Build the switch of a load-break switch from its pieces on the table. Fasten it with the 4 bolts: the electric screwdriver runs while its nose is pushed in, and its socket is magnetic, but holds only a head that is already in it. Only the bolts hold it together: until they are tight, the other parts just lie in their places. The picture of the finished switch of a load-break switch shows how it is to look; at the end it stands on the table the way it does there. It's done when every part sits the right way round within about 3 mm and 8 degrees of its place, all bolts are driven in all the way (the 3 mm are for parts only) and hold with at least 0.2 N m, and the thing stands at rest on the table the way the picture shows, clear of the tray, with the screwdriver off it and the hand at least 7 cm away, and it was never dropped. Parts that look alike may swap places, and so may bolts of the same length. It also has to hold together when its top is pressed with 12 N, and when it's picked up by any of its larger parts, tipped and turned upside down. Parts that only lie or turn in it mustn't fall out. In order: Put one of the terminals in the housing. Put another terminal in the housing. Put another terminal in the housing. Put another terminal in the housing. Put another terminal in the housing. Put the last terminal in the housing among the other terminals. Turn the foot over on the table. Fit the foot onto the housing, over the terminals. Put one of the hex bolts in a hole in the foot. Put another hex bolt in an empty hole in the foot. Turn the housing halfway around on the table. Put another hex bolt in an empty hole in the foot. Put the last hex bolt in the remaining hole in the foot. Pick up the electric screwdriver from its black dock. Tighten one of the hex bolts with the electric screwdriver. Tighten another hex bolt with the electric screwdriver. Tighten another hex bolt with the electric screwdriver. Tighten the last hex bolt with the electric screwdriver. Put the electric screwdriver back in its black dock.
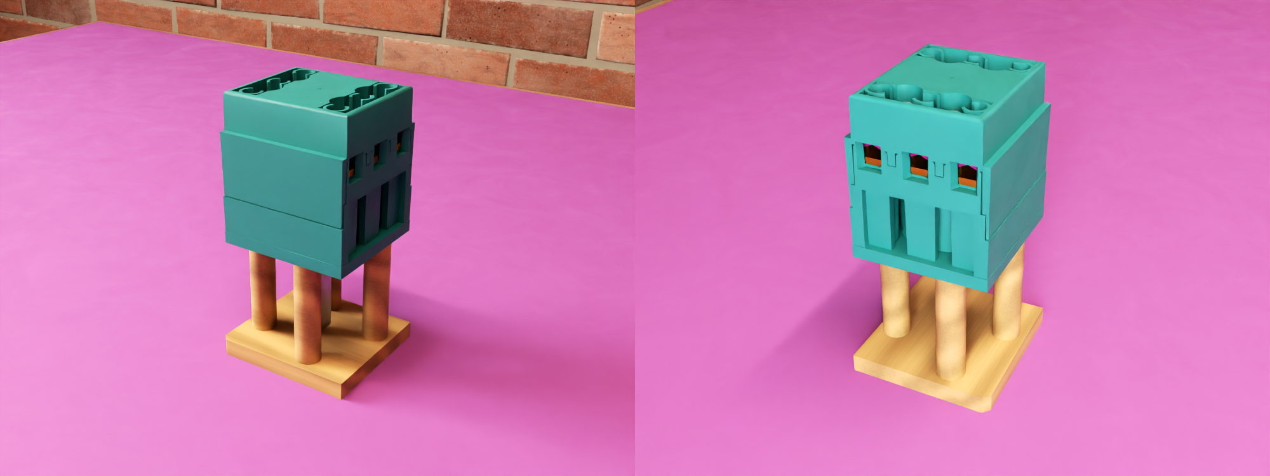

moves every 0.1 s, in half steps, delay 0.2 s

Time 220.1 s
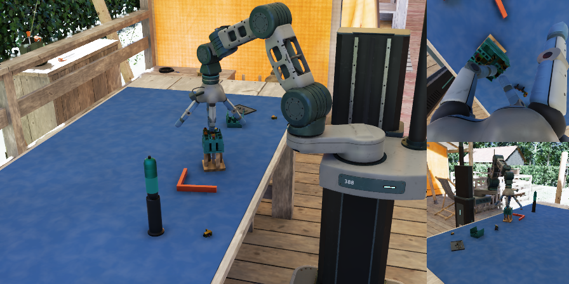C524 R494669675498600502489498599015t500483657i618500644m500517657r387500647e541570629

R501500498498500499500r494500495
R503500492498500496500i502500498
R502500487498500496500r498500498
R502500487i501500499
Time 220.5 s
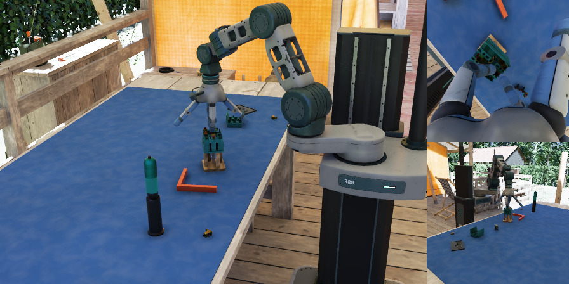C524 R494669675499600501489499599018t500481658i623500639m500518658r378500640e541570629

R501500488r499500499
R501500491
R498498492
hold
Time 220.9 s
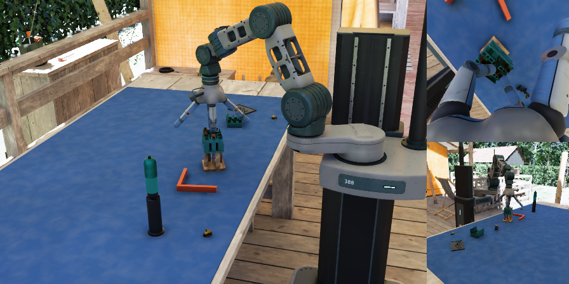C524 R495669673500600500489500599018t500481658i624500639m500519658r376500638e540570628

R500498500m500499499
R499498504
R500494507
R501488506
